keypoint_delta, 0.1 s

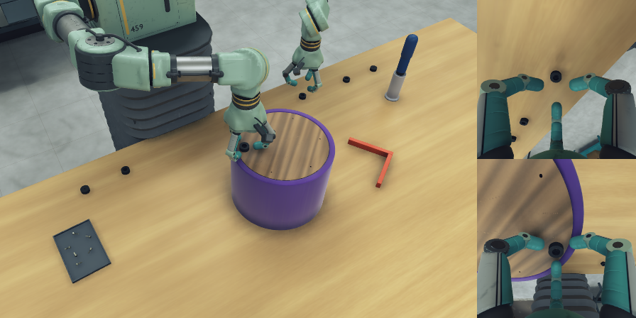R 17 780 705, -1 100 0, -100 -1 -1, 43, tips 0 -29 133, 27 15 134, -26 15 133. L 216 921 1108, 0 100 0, -100 0 -2, 44, tips 0 30 132, 26 -15 133, -26 -15 132. Base. Camera 973, 0 76 65, 100 0 0

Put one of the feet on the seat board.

R494476500504501501495501500t500499500i500500499m500499500 L500519499t500500501i500500500m500500500 B500500500
